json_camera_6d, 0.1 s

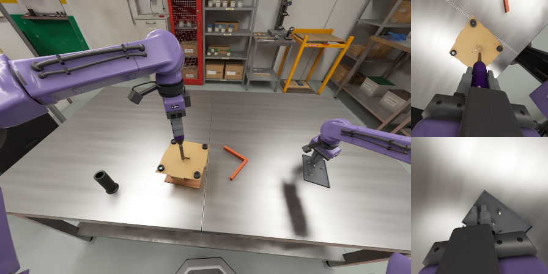R 514 103 696, 21 62 76, 40 65 -64, 9. L -88 -29 471, 0 71 70, 30 67 -68, 34. Base. Head -3 45. Camera 583, 0 -71 -71
{"right": {"position": [0.514, 0.103, 0.696], "rotation": [0.893, -0.435, 0.115, 0.400, 0.651, -0.645], "gripper": 0.009}, "left": {"position": [-0.088, -0.029, 0.471], "rotation": [0.954, -0.211, 0.212, 0.300, 0.671, -0.678], "gripper": 0.034}, "base": [0.000, 0.000, 0.000], "head": [-0.046, 0.786]}

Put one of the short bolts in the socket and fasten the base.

{"right": {"position": [0.514, 0.103, 0.696], "rotation": [0.893, -0.434, 0.115, 0.400, 0.652, -0.645], "gripper": 0.010}, "left": {"position": [-0.088, -0.026, 0.472], "rotation": [0.954, -0.210, 0.213, 0.299, 0.671, -0.679], "gripper": 0.024}, "base": [0.000, 0.000, 0.000], "head": [-0.049, 0.786]}
